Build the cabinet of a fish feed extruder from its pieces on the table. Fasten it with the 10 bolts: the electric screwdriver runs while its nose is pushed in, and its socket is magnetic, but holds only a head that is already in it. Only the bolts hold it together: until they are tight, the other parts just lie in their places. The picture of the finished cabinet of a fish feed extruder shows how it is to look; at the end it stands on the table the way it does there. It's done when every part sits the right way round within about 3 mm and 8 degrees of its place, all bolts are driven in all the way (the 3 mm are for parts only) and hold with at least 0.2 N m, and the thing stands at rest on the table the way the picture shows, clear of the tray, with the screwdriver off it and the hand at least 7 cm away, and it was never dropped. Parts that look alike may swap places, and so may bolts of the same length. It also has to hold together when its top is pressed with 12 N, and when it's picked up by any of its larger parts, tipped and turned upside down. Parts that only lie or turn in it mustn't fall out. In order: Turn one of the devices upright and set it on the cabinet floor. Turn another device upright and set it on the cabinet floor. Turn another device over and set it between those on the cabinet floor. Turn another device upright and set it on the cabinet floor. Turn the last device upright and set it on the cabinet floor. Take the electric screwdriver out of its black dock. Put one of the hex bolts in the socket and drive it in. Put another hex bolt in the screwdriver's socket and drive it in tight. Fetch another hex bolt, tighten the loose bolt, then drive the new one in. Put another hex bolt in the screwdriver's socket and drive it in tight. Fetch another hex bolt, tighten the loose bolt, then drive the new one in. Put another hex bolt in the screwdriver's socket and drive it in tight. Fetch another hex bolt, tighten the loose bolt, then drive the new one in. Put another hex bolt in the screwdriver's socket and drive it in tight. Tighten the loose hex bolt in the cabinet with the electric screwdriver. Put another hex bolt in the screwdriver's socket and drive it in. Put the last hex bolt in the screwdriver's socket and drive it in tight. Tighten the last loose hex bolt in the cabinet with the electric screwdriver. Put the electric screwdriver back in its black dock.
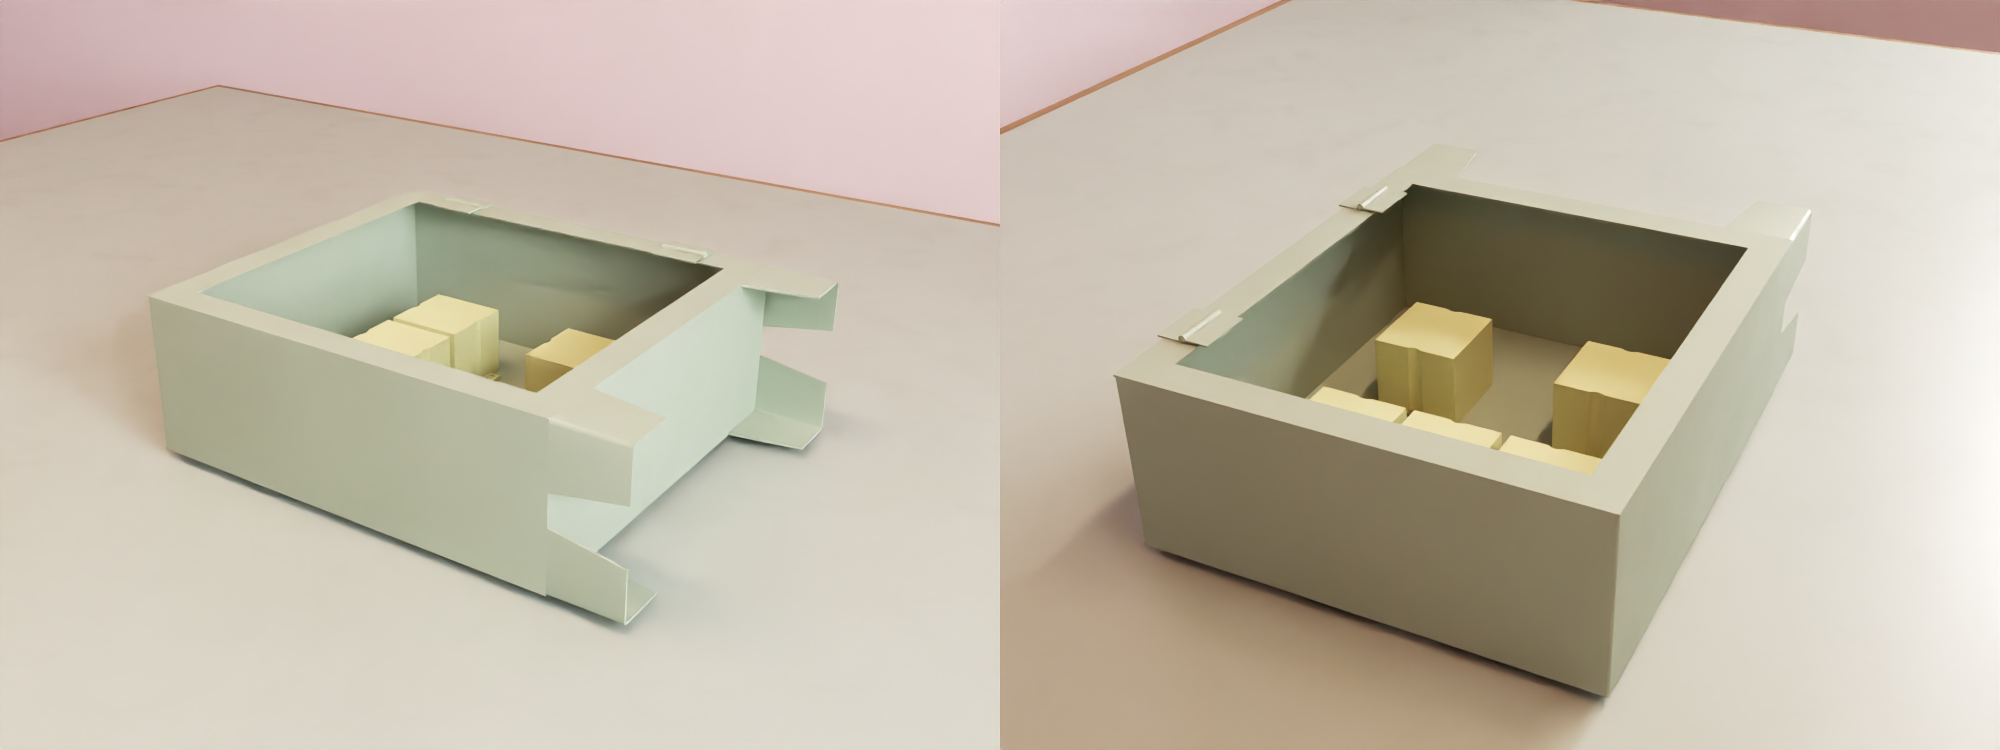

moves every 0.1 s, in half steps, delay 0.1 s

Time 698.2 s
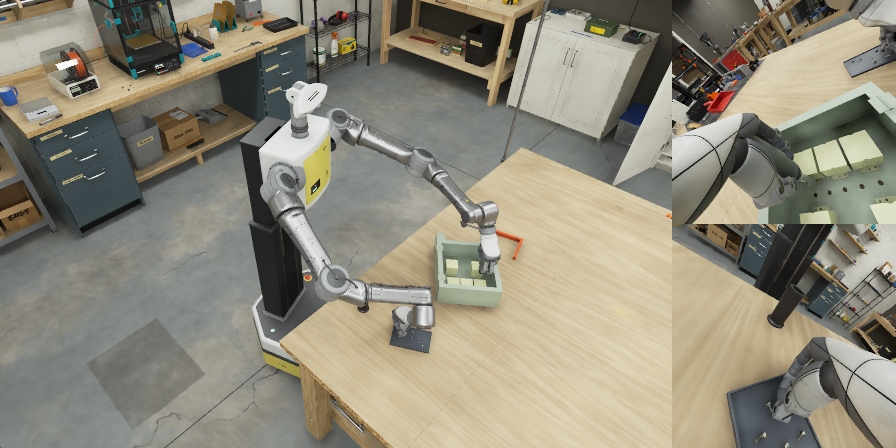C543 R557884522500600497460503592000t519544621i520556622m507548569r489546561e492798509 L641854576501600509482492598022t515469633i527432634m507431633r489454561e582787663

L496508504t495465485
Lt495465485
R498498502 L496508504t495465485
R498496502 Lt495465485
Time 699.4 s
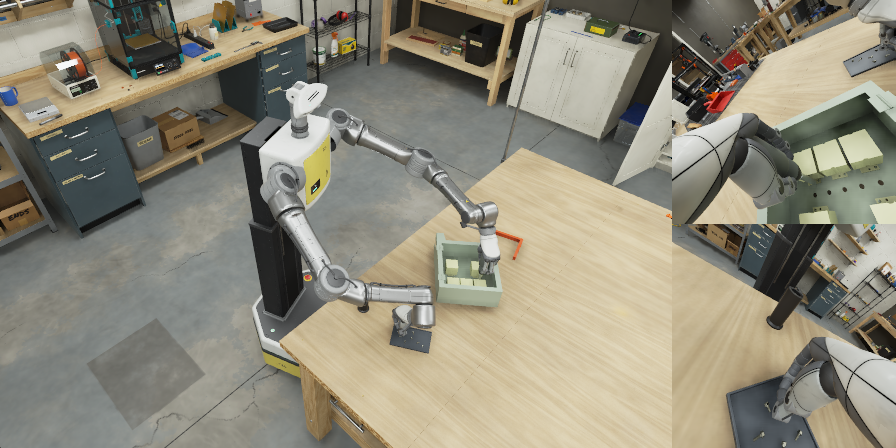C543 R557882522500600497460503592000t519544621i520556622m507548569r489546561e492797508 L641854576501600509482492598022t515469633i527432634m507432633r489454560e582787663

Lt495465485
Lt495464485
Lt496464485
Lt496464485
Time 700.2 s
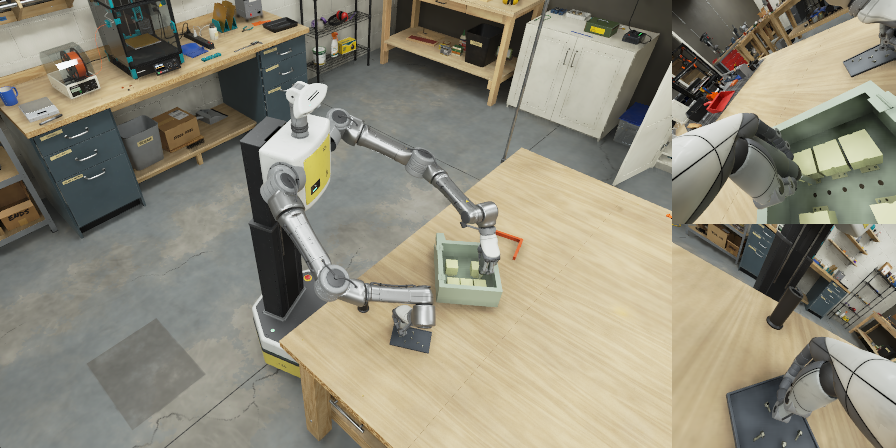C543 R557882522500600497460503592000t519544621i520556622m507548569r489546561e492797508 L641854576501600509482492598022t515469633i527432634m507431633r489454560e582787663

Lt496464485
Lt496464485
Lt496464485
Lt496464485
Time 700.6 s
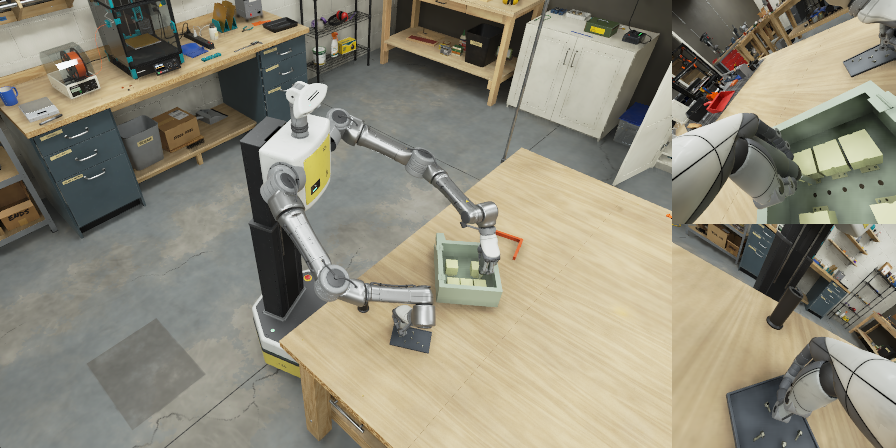C543 R557882522500600497460503592000t519544621i520556622m507548569r489546561e492797508 L641854576501600509482492598022t515469633i527432634m507431633r489454560e582787663

Lt496464485
Lt496464485
Lt496464485
Lt496464485
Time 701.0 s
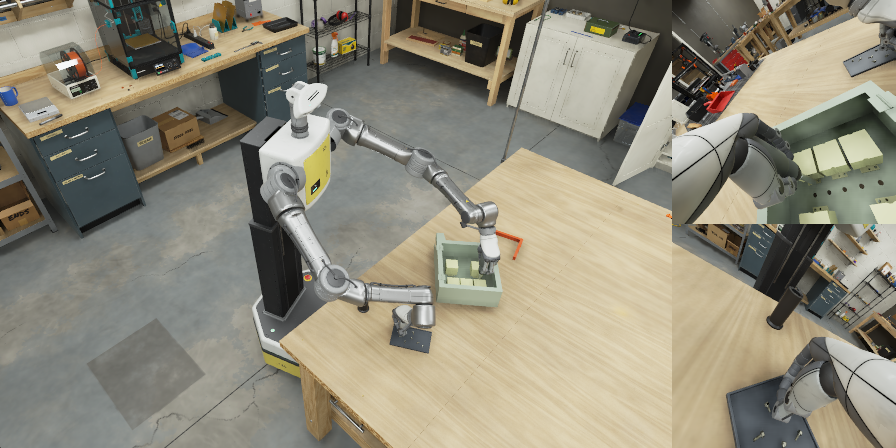C543 R557882522500600497460503592000t519544621i520556622m507548569r489546561e492797508 L641854576501600509482492598022t515469633i527432634m507431633r489454560e582787663

L498504504t496464485
L498498504t496464485
L498486504t496464485
L496474504t496465485
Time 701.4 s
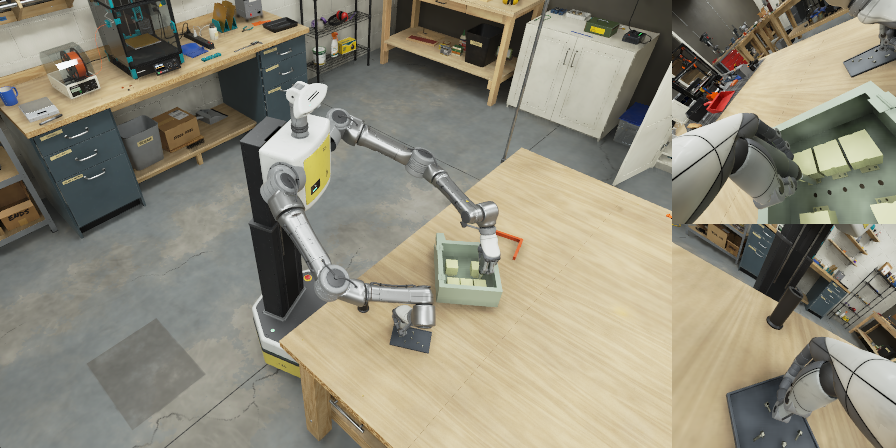C543 R557882522500600497460503592000t519544621i520556622m507548569r489546561e492797508 L641854576501600509482492598022t515469633i527432634m507431633r489454560e582787663

L496456506500500498500t496465485
L496436508t496465485
L496428506t496465485
L496426500500498500500t496465485e512462500
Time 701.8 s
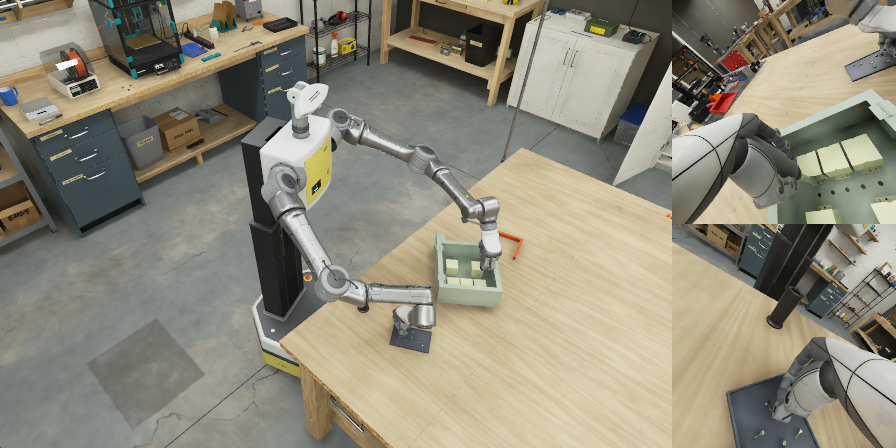C543 R558882522500600497460503592000t519544621i520556622m507548569r489546561e492797508 L641847577502600509482491598022t515469633i527432634m507431634r489454561e584784667

R498498502 L495440482500490500500t496465485
L496460462500480500500t496465485
L490480442500474500500t496465485
L489492435500470500500t496465485
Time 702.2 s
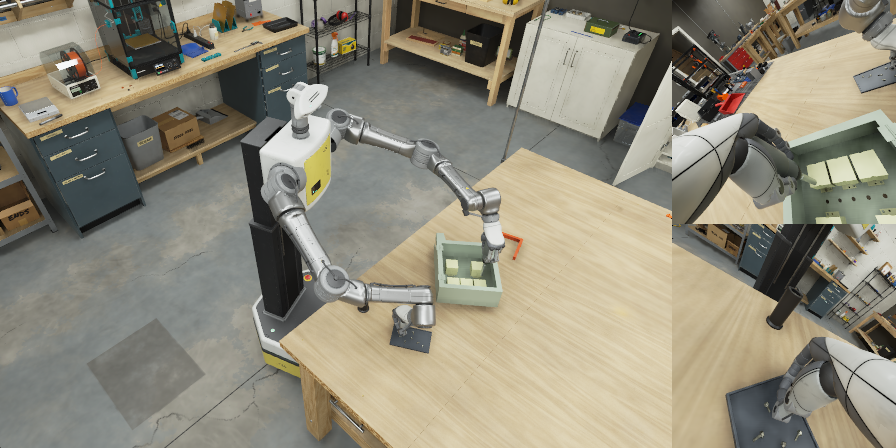C543 R558882522500600497460503592000t519544621i520556622m507548569r489546561e491797507 L640835573501600509475491596022t515469633i527432634m507431634r489454561e586778666

L488512443498474500500t496465485
L492526462498482498500t496465485
L495542484500490498500t496465485
L496550496t496465485
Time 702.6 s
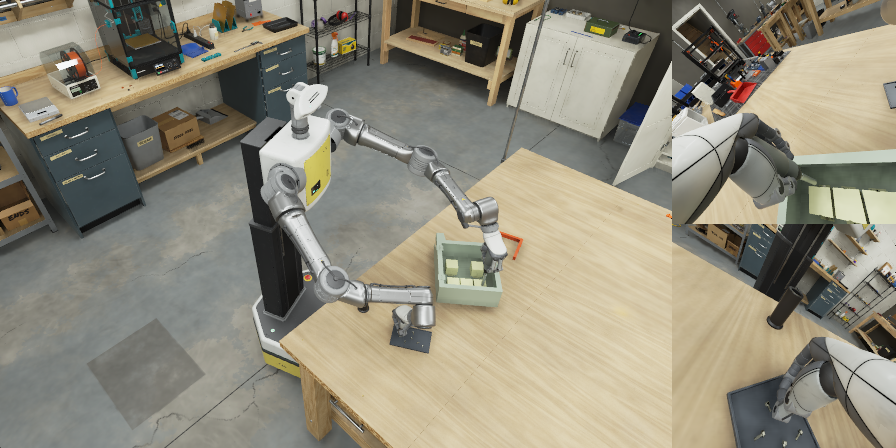C543 R557882522500600497460503592000t519544621i520556622m507548569r489546561e491797507 L639837561499600509459491591022t515469633i527432634m507431634r489454561e582779654

L496546502t496465485
L498534504t496465485
L498518506t496465485i496516494
Lt496465485
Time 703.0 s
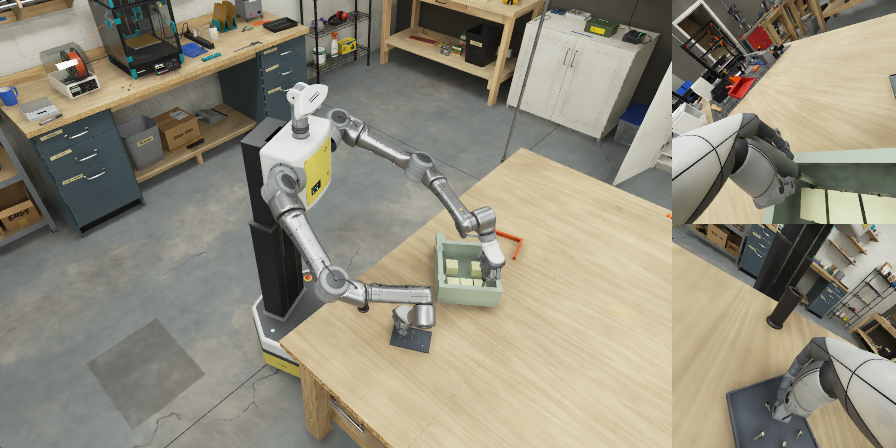C543 R558882522500600497460503592000t519544621i520556622m507548569r489546561e491797507 L639847560499600509457491590022t515469633i527432634m507431634r489454561e579784650

Lt496465485
Lt496465485
Lt496465485
Lt496465485
Lt496465485
Lt496465485
Lt496465485m499514494
Lt496465485
Lt496465485
Lt496465485
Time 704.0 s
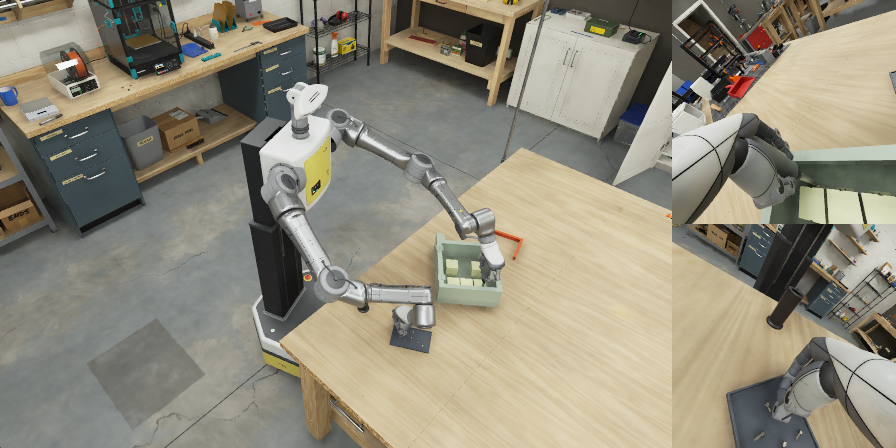C543 R558882522500600497460503592000t519544621i520556622m507548569r489546561e491797507 L639848560499600509457492590022t515469633i526431634m507431634r489454561e579784650

Lt496465485
Lt496465485
Lt496465485
Lt496465485
Lt496465485
Lt496465485
Lt496465485
Lt496465485
Lt496465485
Lt496465485
Lt496465485
Lt496465485
Lt496465485
Lt496465485
Lt496465485
Lt496465485
Lt496465485
Lt496465485
Lt496465485
Lt496465485
Lt496465485
Lt496465485
Lt496465485
Lt496465485
Lt496465485
Lt496465485
Lt496465485
Lt496465485
Lt496465485
Lt496465485
Lt496465485
Lt496465485
Lt495465485
Lt495465485
Lt495465485
Lt495465485
Lt495465485
Lt495465485
Lt495465485
Lt495465485
Lt495465485
Lt495465485
Lt495465485
L496496506498500500500t495465485
L498500512t495465485
L497506518498500502500t495465485
L497510516t495465485
L498512510498500500500t495465485
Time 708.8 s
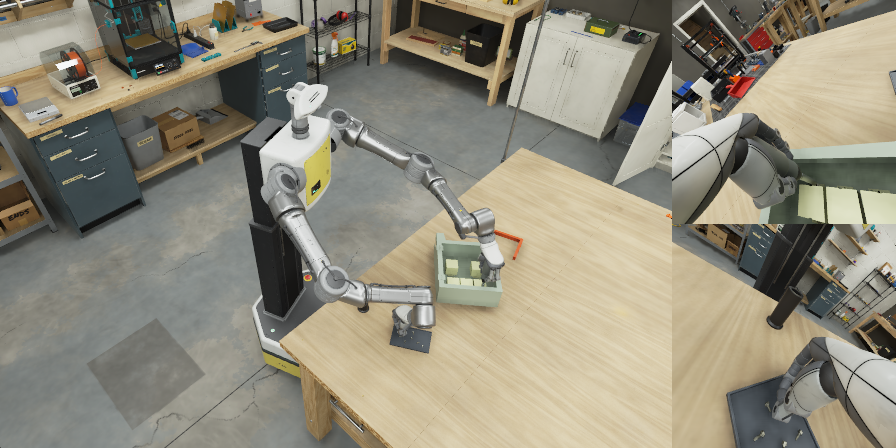C543 R558882522500600497460503592000t519544621i520556622m507548569r489546561e491797507 L639849561499600508457492590022t515469633i526431634m507431634r489454561e579785652

Rt500504499 L496512504t495465485
Rt500504499 L496508504t495465485
Rt500504499 L496506504t495465485
Rt500503499i501496499 L496506506t495465485
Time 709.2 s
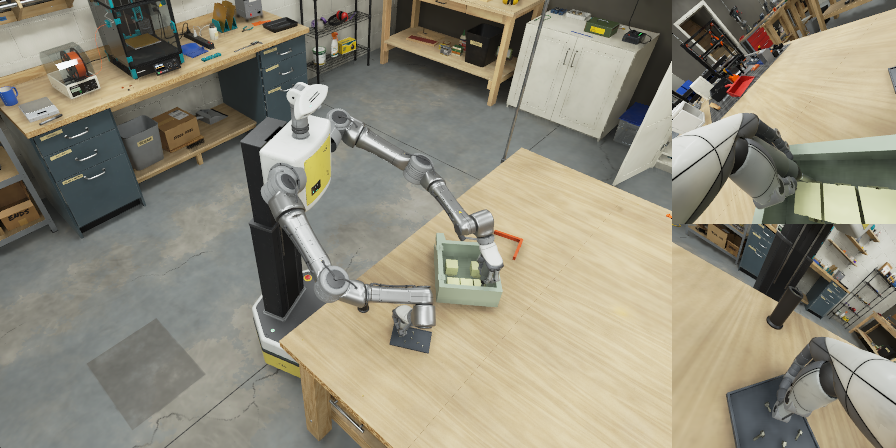C543 R558882522500600497460503592000t519544622i520557622m507548569r489546561e491797507 L639852561499600507457493590022t515469633i526431634m507431634r489454561e579787652

Rt500504499 L498508506t495465485
Rt500504498 L498508504t495465485
Rt500504498 Lt495465485
Rt500504498 L498506504t495465485
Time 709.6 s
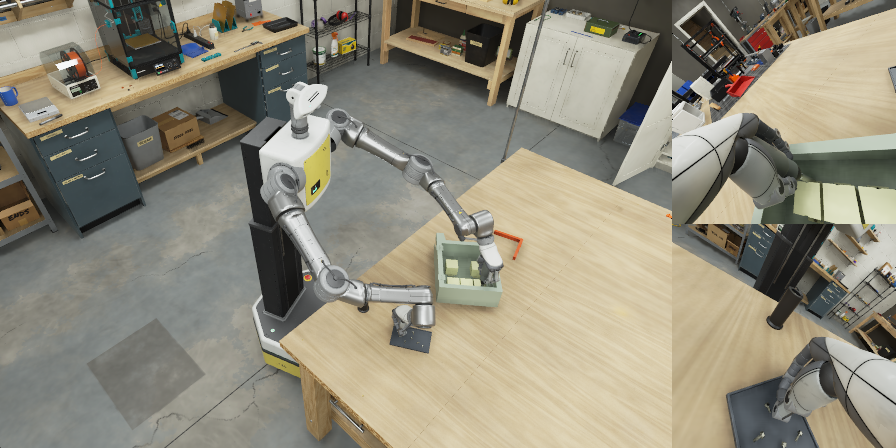C543 R557882522500600497460503592000t519544622i520556623m507548569r489546561e491797508 L639853562499600507457493590022t515469633i526431634m507431634r489454561e578787652

Rt500504498 Lt495465485i497516494
Rt500504498 L498508506t495465485
Rt500504498 Lt495465485
Rt500504498 Lt495465485
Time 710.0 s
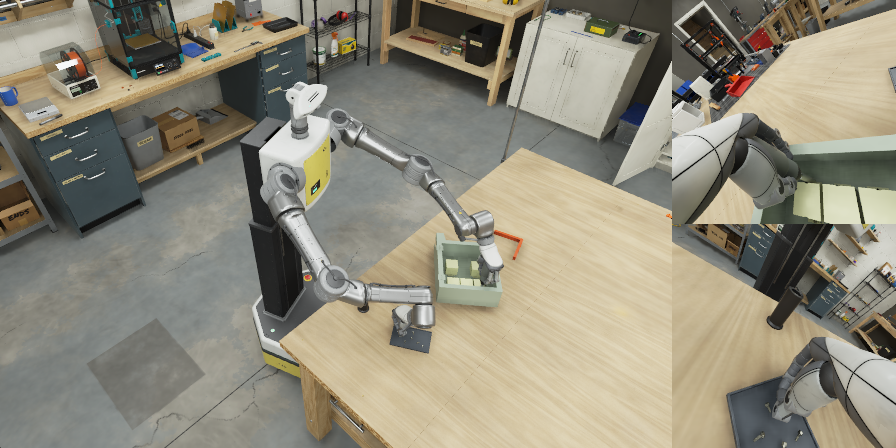C543 R557882522500600497460503592000t519544622i520556623m507548569r489546561e492797508 L639853561499600507457493590022t515469633i527431634m507431634r489454561e578787651

Rt500504498 L498508506t495465485
Rt500504498 Lt495464485
Rt500504498 L498508504t495465485
Rt500504498 Lt495464485
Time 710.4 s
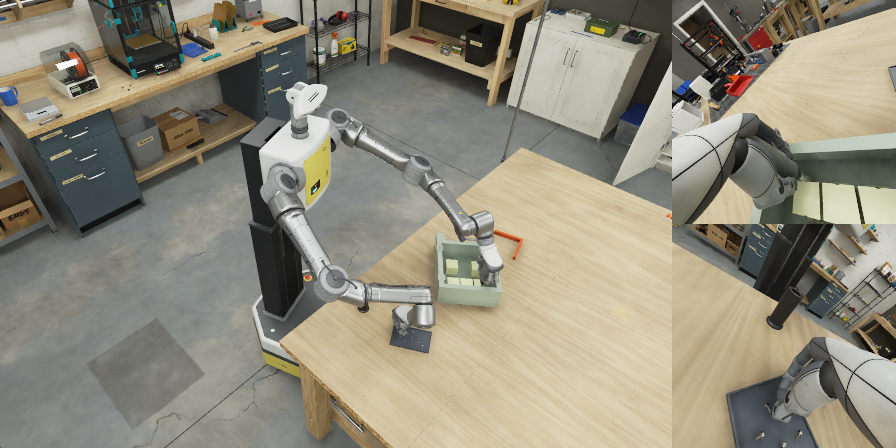C543 R557882522500600497460503592000t519544622i520556623m507548569r489546561e492797508 L639854562499600507457493590022t515470633i527432634m507432633r489454560e578787651

L496508504t495464485
Lt495464485
Lt495464485
L498508506t495464485
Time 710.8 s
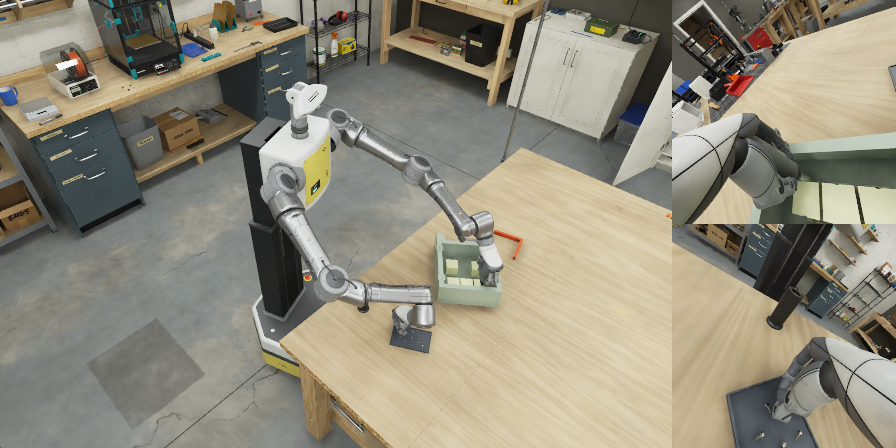C543 R557882522500600497460503592000t519544622i520556623m507548569r489546561e492797508 L639854561499600508457493590022t515470633i527432634m507432633r489454560e577788651

Lt495464485
L498508506t495464485
Lt495464485
Lt495464485
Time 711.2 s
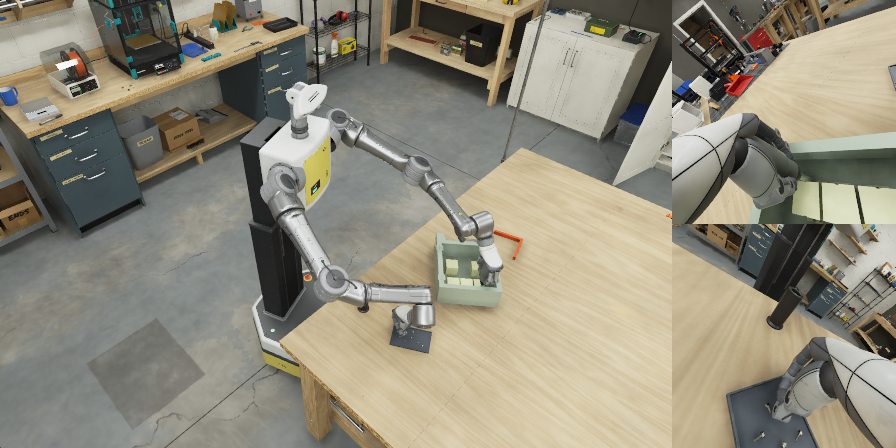C543 R557882522500600497460503592000t519544622i520556623m507548569r489546561e492797508 L639854562499600507457493590022t515470633i527432634m507432633r489454560e577788650

Lt495464485
Lt495464485
Lt495464485
Lt495464485
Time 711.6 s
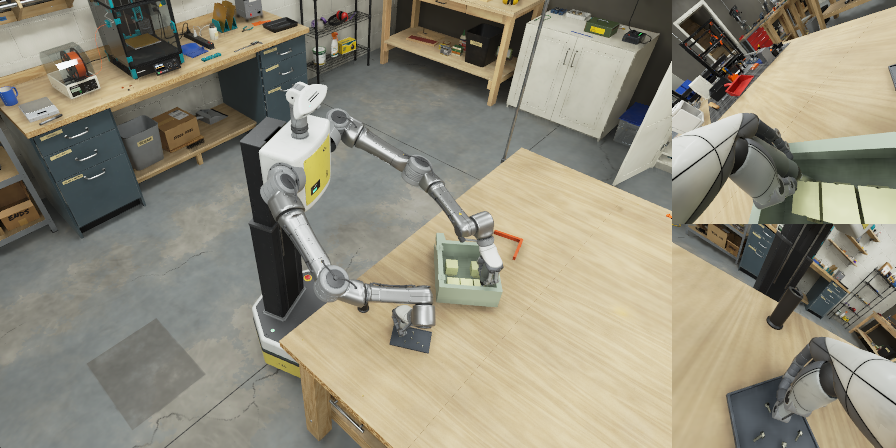C543 R557882522500600497460503592000t519544622i520556623m507548569r489546561e492797508 L639854561499600507457493590022t515470633i527432634m507432633r489454560e577788650

Lt495464485
Lt495464485
Lt495464485
Lt495464485
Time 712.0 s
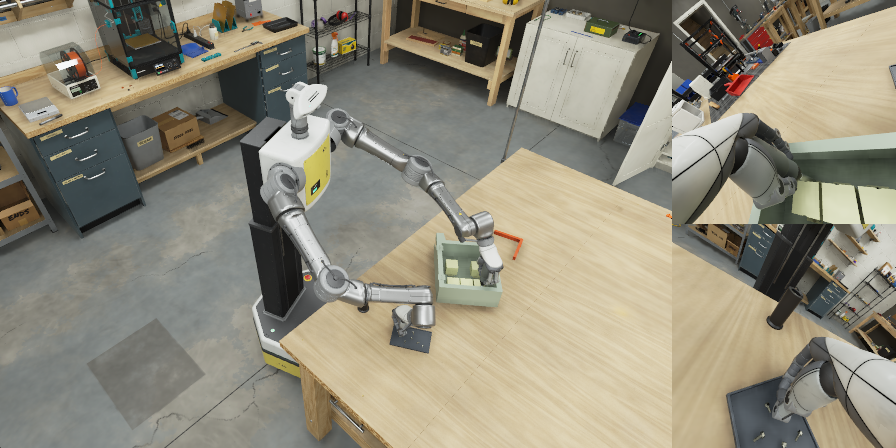C543 R557882522500600497460503592000t519544622i520556623m507548569r489546561e492797508 L639854561499600508457493590022t515470633i526432634m507432633r489454560e577788650

Lt495464485
Lt495464485
Lt495464485
Lt495464485
Lt495464485
Lt495464485
Lt494464485
Lt494464485
Lt494464485
Lt494464485
Lt494464485
Lt494464485
Lt494464485i497515494
Lt494464485
Lt494464485
Lt494464485i497515495
Lt494464485
Lt494464485
Lt494464485
Lt494464485
Lt494464485
Lt494464485
Lt494464485
Lt494464485
Lt494464485
Lt494464485
Lt494464485
Lt494464485
Lt494464485
Lt494464485
Lt494464485
Lt494464485
Rt502504498 Lt494464485
Rt502504498 Lt494464485
Rt502504498 Lt494464485
Rt502504498 Lt494464485
Rt502504498 Lt494464485
R500494502t502504498 Lt494464485
R500490502t502504498 L496502506t494464485
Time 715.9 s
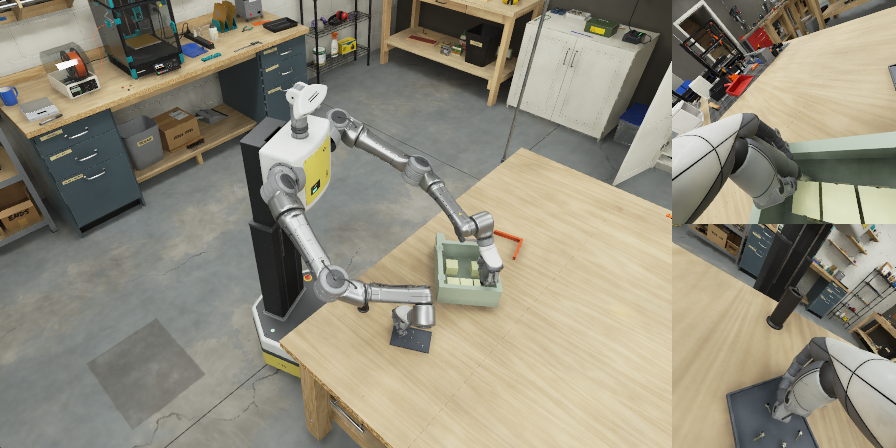C543 R557882522500600497460503592000t519544622i520556623m507548569r489546561e492797508 L639854562499600507457493590022t515470633i526432634m507432633r489454560e577788650

R498478502t502504498 L496494506t494464485
R498466500496500502500t502504498 L498488506t494464485e502490496
R500454494490504502500t502504498 L498478504t494465485
R502452488482508501500t502504498 L498464502t494465485
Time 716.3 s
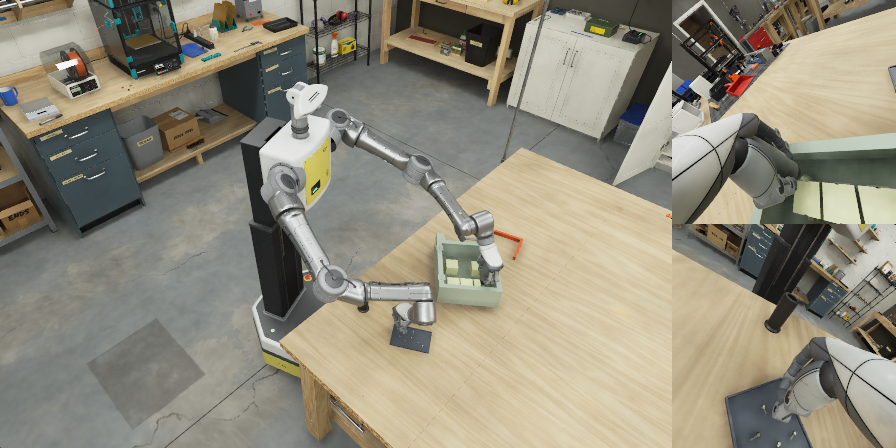C543 R558877521500600495461504592000t519544622i520556623m507548569r489546561e491795506 L639853562499600508457492590022t515469633i527431634m507431634r489454561e578787652

R505454478472514499500t502504498 L496446504t494465485
R509460468462520498500t502504498 L494440504t494465485
R515470465454524496500t502504498 L496434504t494465485
R522476463450528492500t502504498e506470492 L498426502t494465485
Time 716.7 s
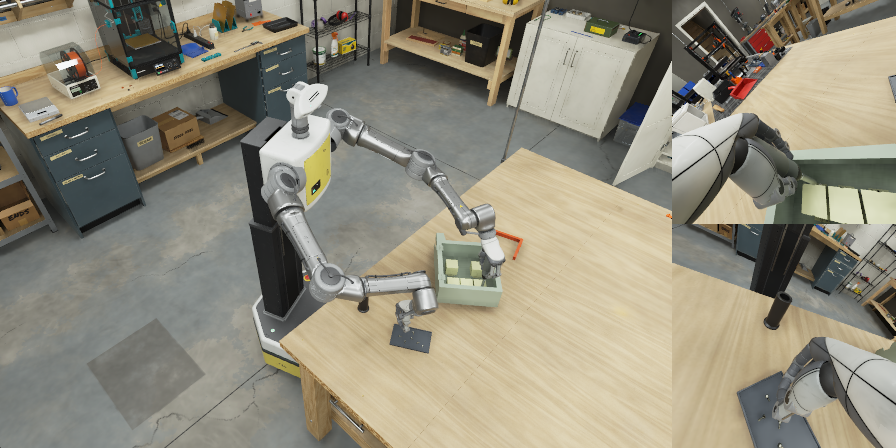C543 R559869515498596474471525593000t519544622i520556623m507548569r489546561e488789502 L639843562499600507457493590022t515469633i527431634m507431634r489454561e581783655

R525480467451530486500t502504498 L496418500t494465485
R531480469451530478500t502504498 L494414498t494465485
R537482478455528472500t502504498 L488416492500502502500t494465485e505452486
R541482484457528466500t502505498 L479424483500506502500t494465485
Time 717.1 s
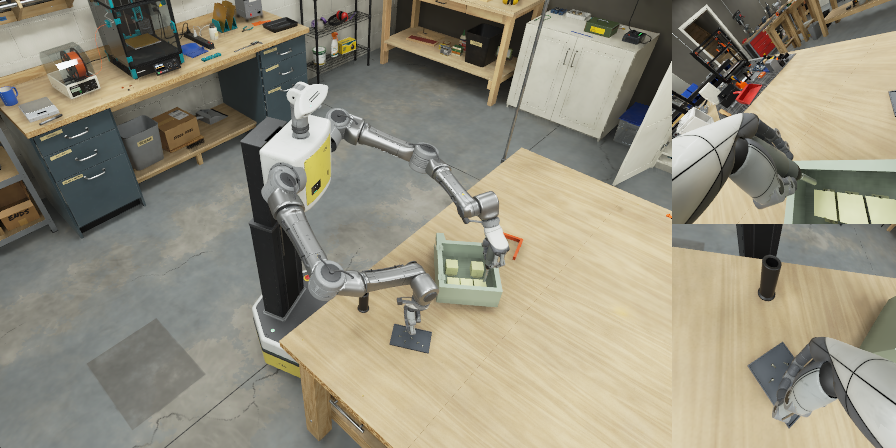C543 R566865506499582442495558582000t519544622i520556623m507548569r489546561e488783500 L639827561499600507457493590022t515469633i527431634m507431634r489454561e583776657

R544482492462526462500t502505498 L467432473498510502500t494465485
R546482502466524457500t502504498 L454444462498512502500t494465485
R550480512470522451500t502504498 L442452456498514502500t494465485
R551480522474520447500t502504498 L434456451500516500500t494465485
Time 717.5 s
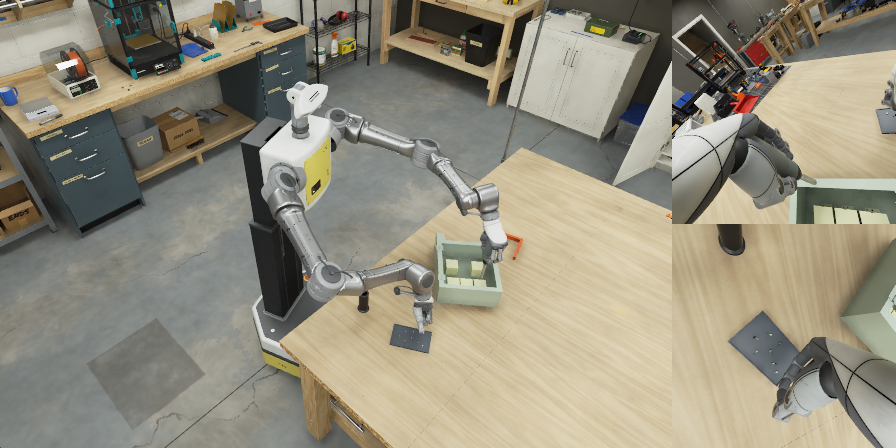C543 R576860503506564423528573562000t519544622i520556623m507548569r489546561e487785500 L632815554498600506464493593022t515469633i526431634m507431634r489454561e584769654

R549480534480518445500t502504498 L428458453500518500500t493465485
R546480544484514443500t502504498 L426458457500518500500t493465485
R542480556488510439500t502504498 L425458463500518502500t493465485e489478472
R539480566493506438500t502504499 L427460467500518500500t493465485
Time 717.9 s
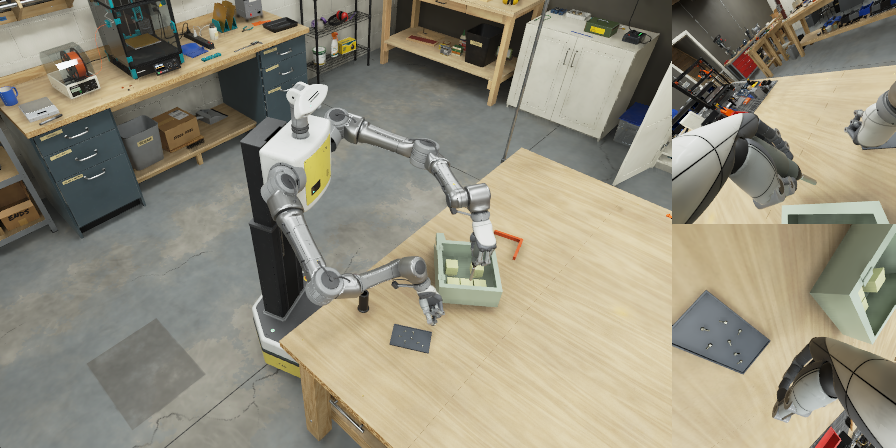C543 R587855509517549414562562548000t519544621i520556623m507548569r489546561e486794503 L617807544499600507476493597022t515469633i526431634m507431634r489454561e582765649

R535482576499502438500t502504499 L425462471500520500500t493465485
R531482583503498438500t502504499 L421466475500520500500t493465485
R522484589504494440500t502503499i500496497 L423476477500520500500t493465485
R514484593506490442500t502503499e476570549 L429488479502518498500t493465485
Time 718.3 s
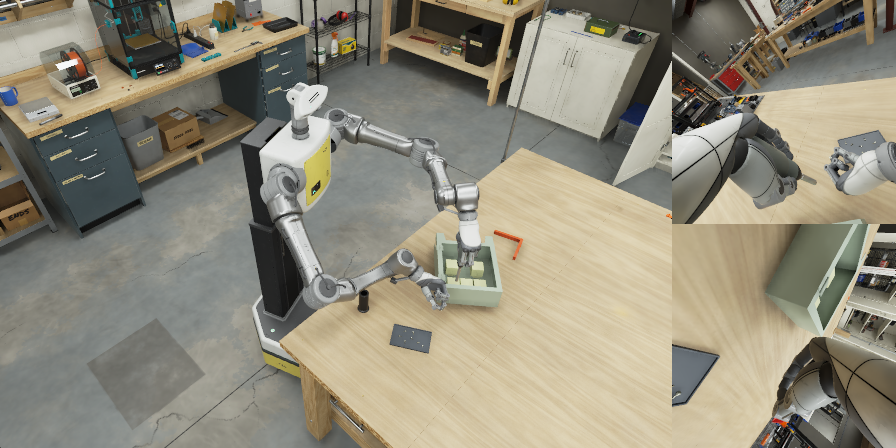C543 R594851522532540414582534546000t519545621i520556623m507548569r489546561e482809509 L604801538500600507488493599022t515469633i526431634m507431634r489454561e581762645

R508480586506488448500t502503499 L439502485502514498500t493465485
R503474574506488458500t502503499 L454512490500512498500t493465485
R500470556503492472500t502503499 L472518497500508500500t493465485
R501466536503494482500t502503499 L486516501t493465485
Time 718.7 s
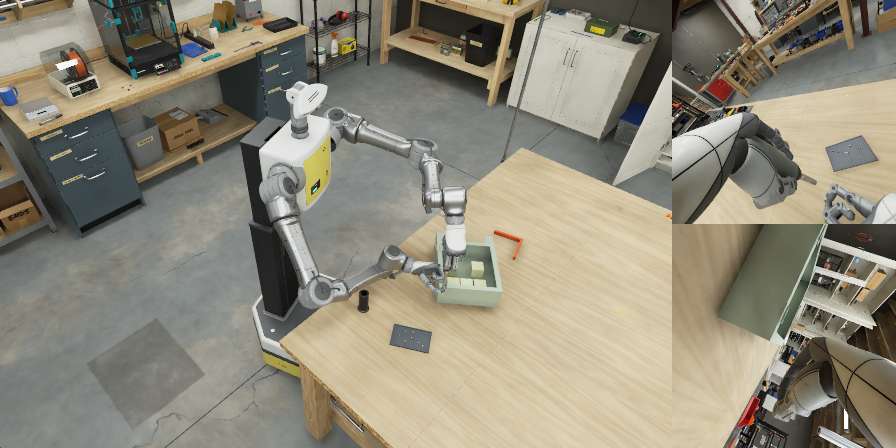C543 R596845541551530419584499554000t519545622i520556623m507548569r489546561e478821518 L591802534503600508499492600022t515469633i526431634m507431634r489454561e579762643

R501468518500496490500t502503499 L494510504t493465485
R500474508t502503499 Lt493465485
R498482502t502503499 Lt493465485
R498490502t502503499 Lt493465485
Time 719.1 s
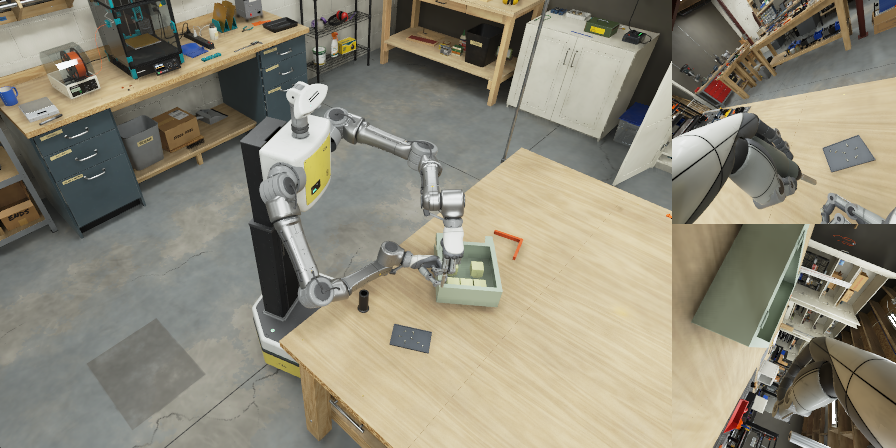C543 R597839544555527421583494555000t519545622i520556623m507548569r489546561e477823519 L590804534503600508500492600022t515469633i526431634m507431634r489454561e579764643

Rt502503499 Lt493465485
Rt502503499 Lt493465485
Rt502503499 Lt493465485
Rt502503499 Lt493465485
Rt502503499 Lt493465485
Rt502503499 Lt493465485
Rt502503499 Lt493465485
Rt502503499 Lt493465485
Rt502503499 Lt493465485
Rt502503499 Lt493465485
Rt502503499 Lt493465485
Rt502503499 Lt493465485
Rt502503499 Lt493465485
Rt502503499 Lt493465485
Rt502503499 Lt493465485
Rt502503499i501495497 Lt493465485
Rt502503499 Lt493465485
Rt502503499 Lt493465485
Rt502503499 Lt493465485
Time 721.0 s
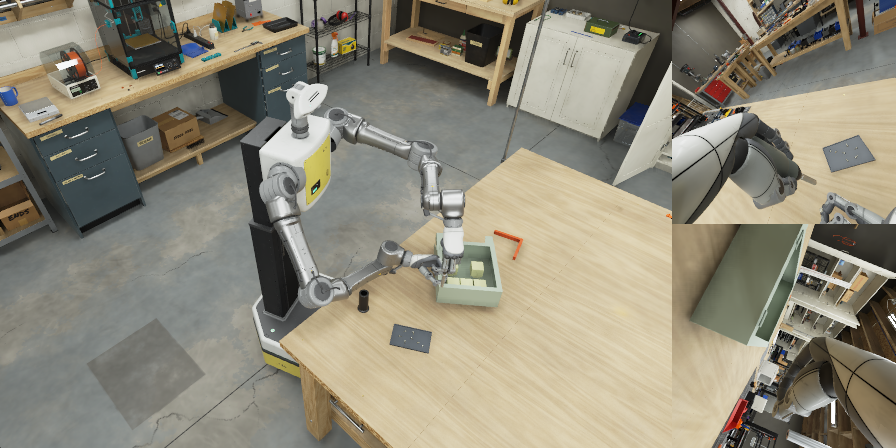C543 R597838544555527421583494555000t519545622i520556623m507548569r489546561e477822519 L590804534503600508500492600022t515469633i526431634m507431634r489454561e579764643

Rt502503499 Lt493465485
Rt502503499 Lt493465485
Rt502503499 Lt493465485
Rt502503499 Lt493465485
Rt502503499 Lt493465485
Rt502503499 Lt493465485
Rt502503499 Lt493465485
Rt502503499 Lt493465485
Rt502503499 Lt493465485
Rt502503499 Lt493465485
Rt502503499 Lt493465485
Rt502503499 Lt493465485
Rt502503499 Lt493465485
Rt502503499 Lt493465485
Rt502503499 Lt493465485
Rt502503499 Lt493465485
Rt502503499 Lt493465485
Rt502503499 Lt493465485
Rt501503499 Lt493465485
Rt501503499 Lt493465485
Rt501503499 Lt493465485
Rt501503499 Lt493465485
Rt501503499 Lt493465485
Rt501503499 Lt493465485
Rt501503499 Lt493465485
Lt493465485
Lt493465485
Lt493465485
Lt493465485
Lt493465485
Lt493465485
Lt493465485
Lt493465485
Lt493465485
Lt493465485
Lt493465485
Lt493465485
Lt493465485
Lt493465485
Lt493465485
Rt501503500 Lt493465485
Lt493465485
Rt501503499 Lt493465485
Rt501503499 Lt493465485
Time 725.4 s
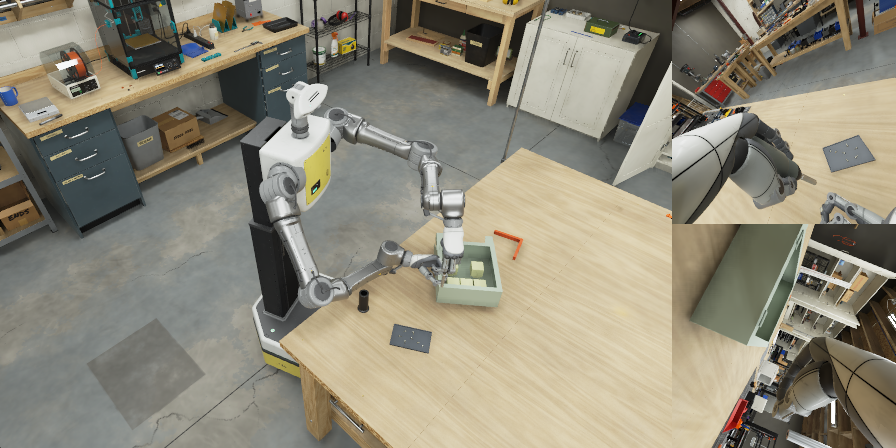C543 R597838544555527421583494555000t519545622i520556623m507548569r489546561e477822519 L590804534503600508500492600022t515469633i526431634m507431634r489454561e579764643

Rt501503499 Lt493465485
Rt501503499 Lt493465485
Rt501503499 Lt493465485
Rt501503499 Lt493465485
Rt501503499 Lt493465485
Rt501503499 Lt493465485
Rt501503499 Lt493465485
Rt501503499 Lt493465485
Rt501503499 Lt493465485
R496496496t501503499 L498496504500510500500t493465485
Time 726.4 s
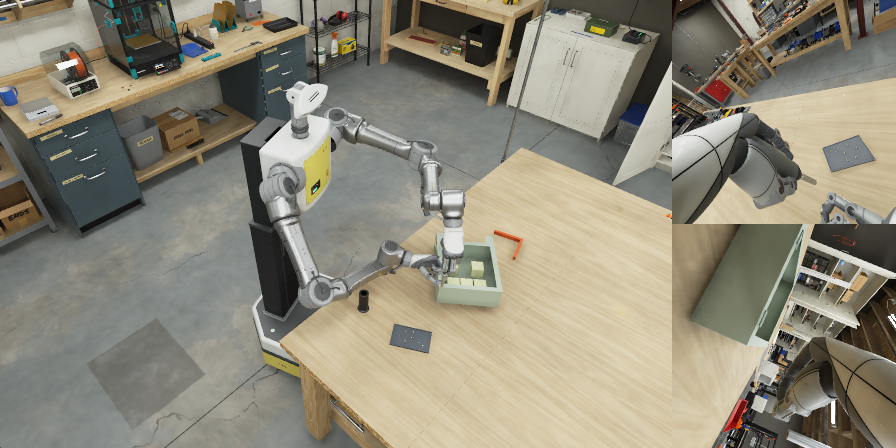C543 R597838544555527421583494555000t519545622i520556623m507548569r489546561e477822519 L590804534503600508500492600022t515469633i526431634m507431634r489454561e579764643

R491494486t501503499 L496496504500526500500t493465485
R485492475t501503499 L496496504500536500500t493465485
R483492469t501503499e483484477 L496496504500536500500t493465485
R483490467t501503499 L498494504498526500500t493465485
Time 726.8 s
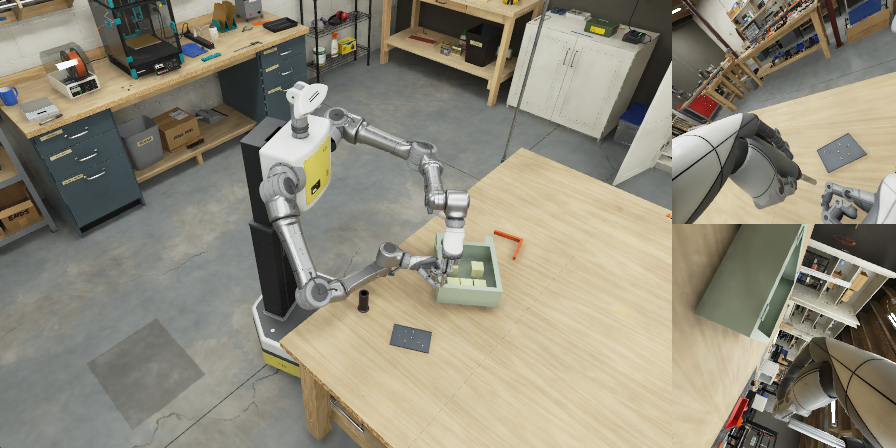C543 R595838540555527421583494555000t519545622i520556623m507548569r489546561e475821517 L590805535504600508518492598022t515469633i526431634m507431634r489454561e578764641

R483488471t501503499 Lt493465485
R487488479t501503499 Lt493465485
R494488492t501503499 L498496506500500500500t493465485
R498488500t501503499 L498496504t493465485
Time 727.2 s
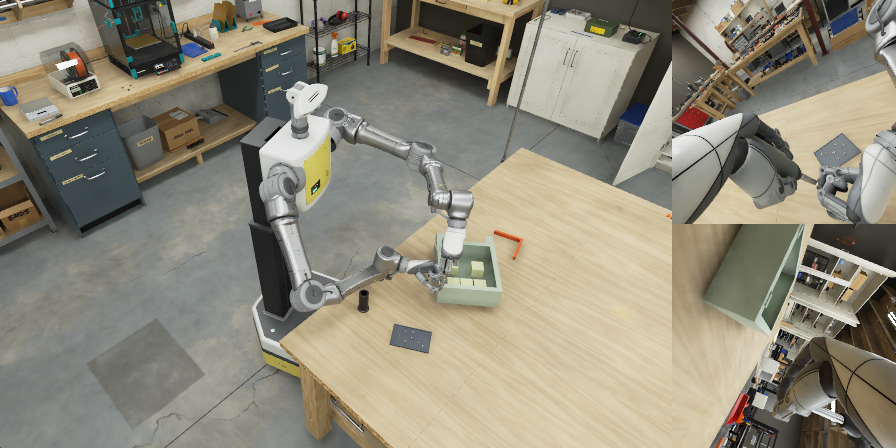C543 R592836534555527421583494555000t519545622i520556623m507548569r489546561e471818512 L590804535505600506526493596022t515469633i526431634m507431634r489454561e578764640

Rt501503499 Lt493465485
Rt501503499 Lt493465485
Rt501503499 Lt493465485
Lt493465485
Lt493465485
Lt493465485
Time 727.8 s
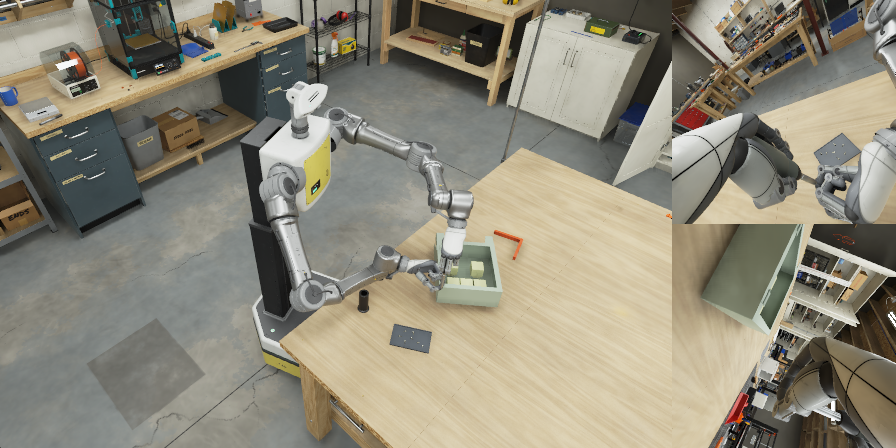C543 R592835534555527421583494555000t519545622i520556623m507548569r489546561e471818511 L590805535505600507526492596022t515469633i526431634m507431634r489454561e578764640

Lt493465485
Lt493465485
Lt493465485
Lt493465485
Lt493465485
Lt493465485
Lt493465485
Lt493465485
Lt493465485
Lt493465485
Lt493465485
Lt493465485
Lt493465485
Lt493465485
Lt493465485
Lt493465485
Lt493465485
Lt493465485
R498496502 Lt493465485
R498494502 Lt493465485
R498492502 Lt493465485
Lt493465485
R498496504 Lt493465485
R498496504 Lt493465485
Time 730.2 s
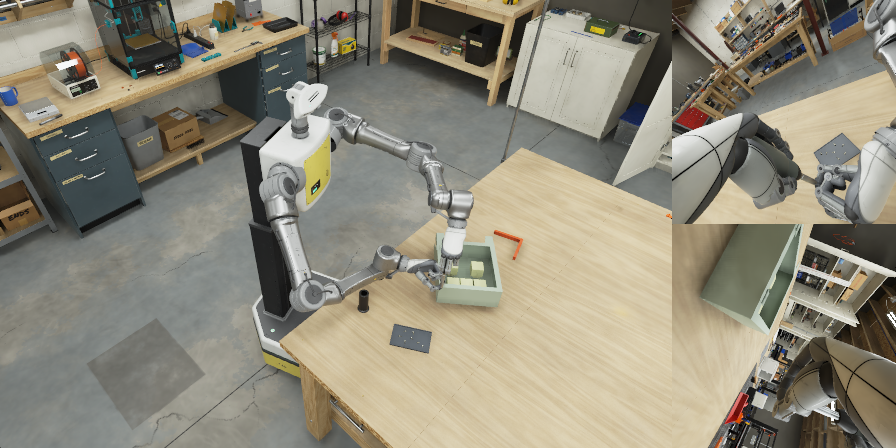C543 R592834534555527421583494555000t519545622i520556623m507548569r489546561e471818511 L590805535505600507526492596022t515469633i526431634m507431634r489454561e578764640

R496496504 Lt493465485
R496496502 Lt493465485
R498496500 Lt493465485
R500496500 Lt493465485
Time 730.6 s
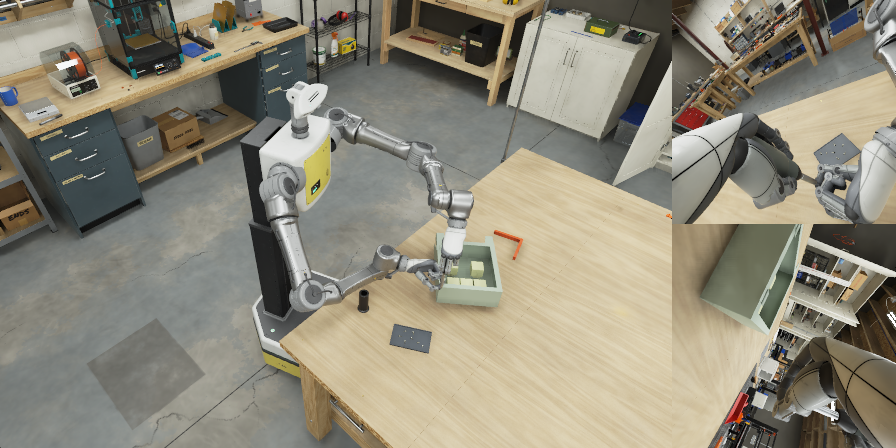C543 R592834534555527421583494555000t519545622i520556623m507548569r489546561e471818511 L590804535504600507527492596022t515469633i527431634m507431634r489454561e578763640

R502496502 Lt493465485
R502496504 Lt493465486
Lt493465485
R498496506 Lt493465485
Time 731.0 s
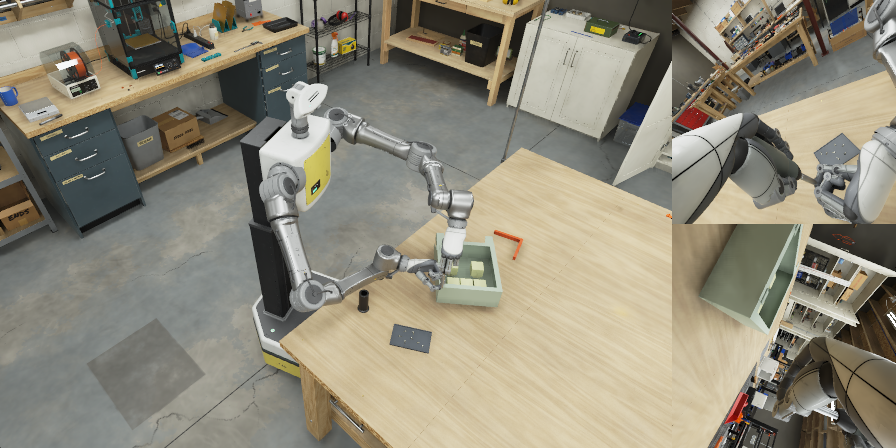C543 R592834534555527421583494555000t519545622i520556623m507548569r489546561e471817511 L590805535505600506526493596022t515469633i526431634m507431634r489454561e578764640

R496494504 Lt493465485
R494494502 Lt493465485
R496496498 Lt493465485
Lt493465485
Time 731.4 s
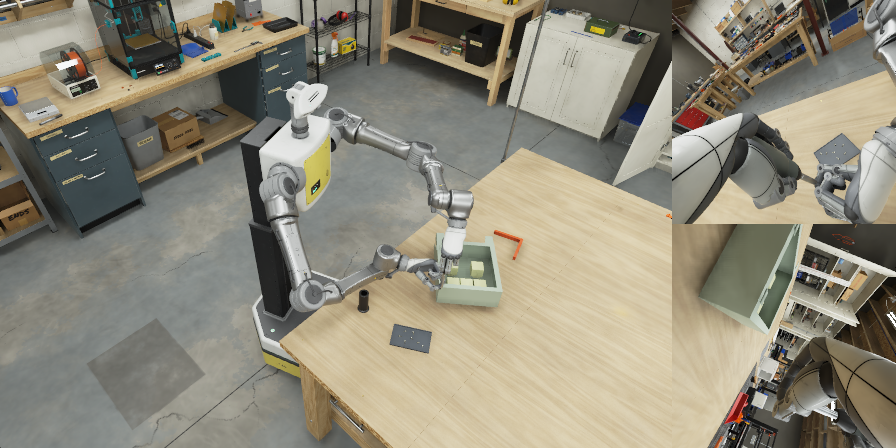C543 R592834534555527421583494555000t519545622i520556623m507548569r489546561e471817511 L590804535505600507527492596022t515469633i527431634m507431634r489454561e578763640

R502496500 Lt493465486
R504496502 Lt493465486
R502496506 Lt493465485
Lt493465485
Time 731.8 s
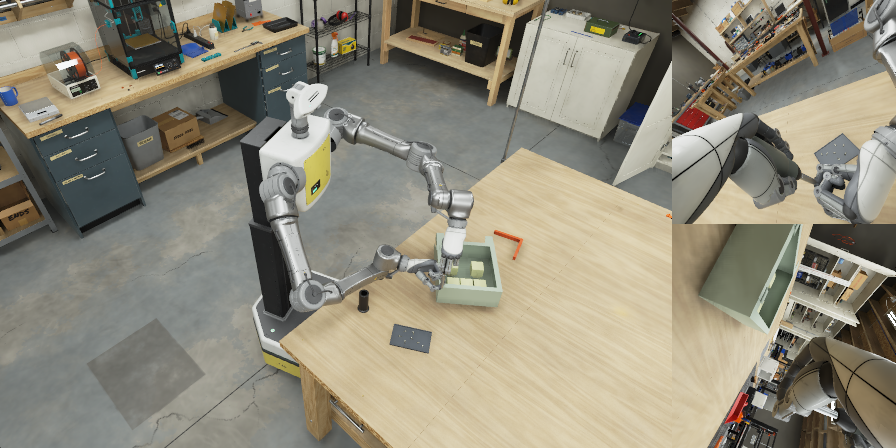C543 R592833533555527421583494555000t519545622i520556623m507548569r489546561e471817511 L590804535505600506526493596022t515469633i527431634m507431634r489454561e578764640

R496496506 Lt493465485
R496496504 Lt493465485
R496496500 Lt493465485
R498496500 L498496504t493465485
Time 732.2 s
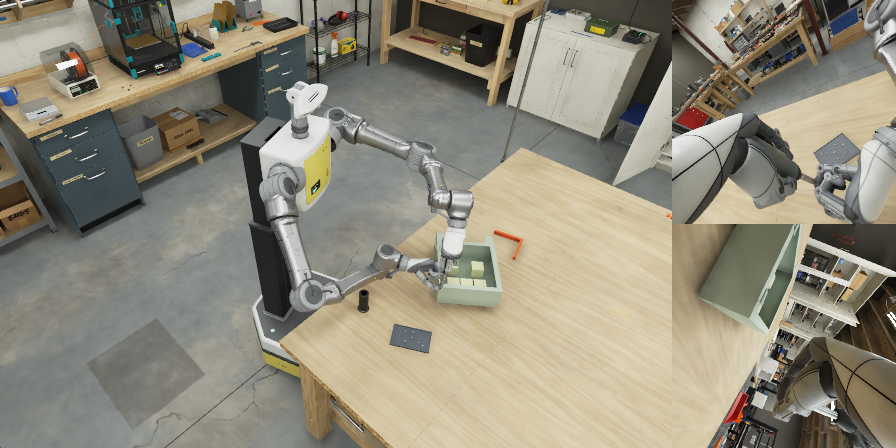C543 R592833534555527421583494555000t519545622i520556623m507548569r489546561e471817511 L590804535505600507526492596022t515469633i526431634m507431634r489454561e578763640

R500496502 Lt493465485
Lt493465485
Lt493465485
Lt493465485
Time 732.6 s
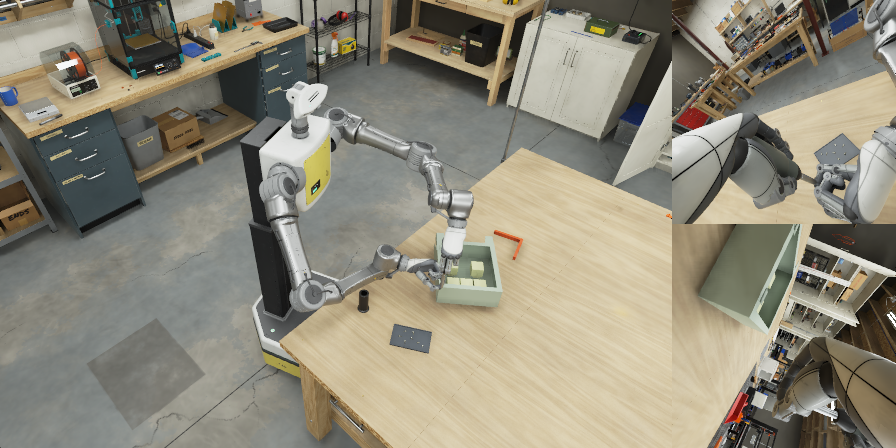C543 R592833534555527421583494555000t519545622i520556623m507548569r489546561e471817511 L590804535505600506526493596022t515469633i527431634m507431634r489454561e578763640

Lt493465485
R498500502 Lt493465485
R498506502 Lt493465485
R498514502 Lt493465485
R498518502e504504504 Lt493465485
R500516504 Lt493465485
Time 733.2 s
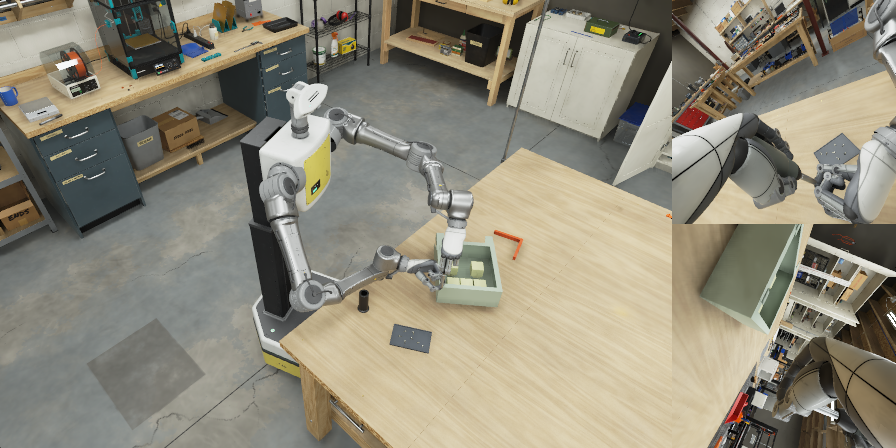C543 R592835533555527421583494555000t519545622i520556623m507548569r489546561e470818511 L590805535505600506526493596022t515469633i527431634m507431634r489454561e578764640

R500506504t500504498i500497499 Lt493465485
Rt500504498 Lt493465485
Lt493465485
Lt493465485
